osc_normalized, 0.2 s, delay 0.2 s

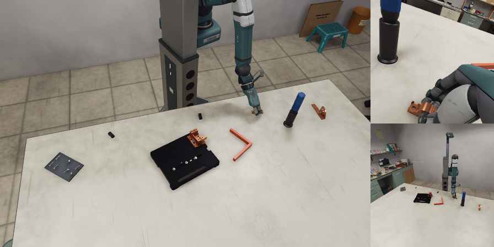R 50 -552 19, 33 -19 -92, -52 -85 -1, 10, tips 15 34 124, 24 58 126, 6 59 125. Base. Camera -801 -1145 1047, 36 54 -76, 84 -55 0

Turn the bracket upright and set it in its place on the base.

[0.000, -0.001, 0.083, 0.000, 0.000, 0.000, 1.00, 0.000, 0.000, 0.000, 0.000, 0.000, 0.000, 0.000, 0.000, 0.000, 0.000, 0.000, 0.000]
